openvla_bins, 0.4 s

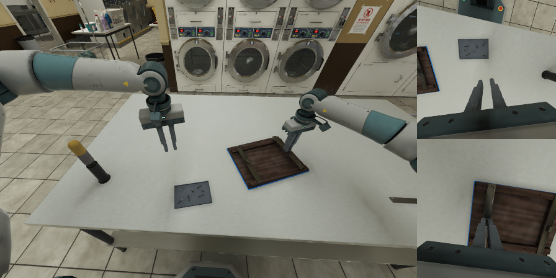R 381 43 736, 0 71 70, -96 21 -21, 7. L -144 30 576, 0 72 70, -96 20 -21, 21. Base. Camera 602, 0 -72 -70

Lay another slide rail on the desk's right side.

129 135 135 127 129 127 0 128 128 128 128 128 128 42 128 128 128
